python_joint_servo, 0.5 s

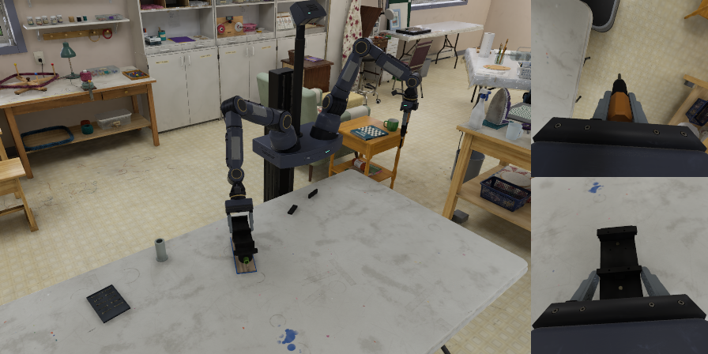R joints 75 45 25 81 43 5 91, 456 -692 108, 64 -31 -70, -43 -90 0, 74. L joints -16 14 -43 96 -10 65 -7, 402 399 303, -1 0 -100, -25 97 0, 28. Torso joints 549. Base. Camera 1535 -1383 1081, -69 52 -50, 60 80 1
right.servo_j([1.304, 0.792, 0.443, 1.411, 0.747, 0.083, 1.589])
right.gripper.move(0.074)
left.servo_j([-0.280, 0.238, -0.745, 1.676, -0.175, 1.140, -0.122])
left.gripper.move(0.028)
torso.move(0.549)
base.move(0.000, 0.000, 0.000)

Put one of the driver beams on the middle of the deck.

right.servo_j([1.292, 0.788, 0.429, 1.413, 0.748, 0.084, 1.595])
right.gripper.move(0.087)
left.servo_j([-0.281, 0.235, -0.745, 1.676, -0.176, 1.143, -0.121])
left.gripper.move(0.000)
